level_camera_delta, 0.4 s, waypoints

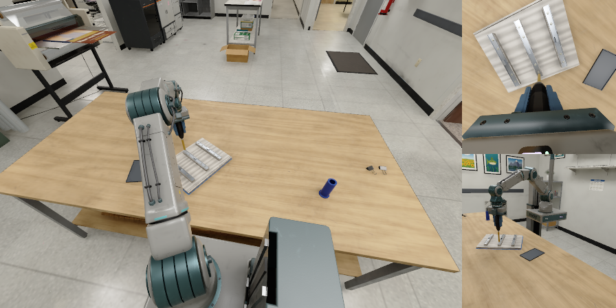R -257 610 729, 1 100 -3, -86 -1 -51, 29. Base. Head -80 47. Camera 785, 0 73 68, 100 0 0

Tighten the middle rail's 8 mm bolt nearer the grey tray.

R504505494500500500490 B500500500
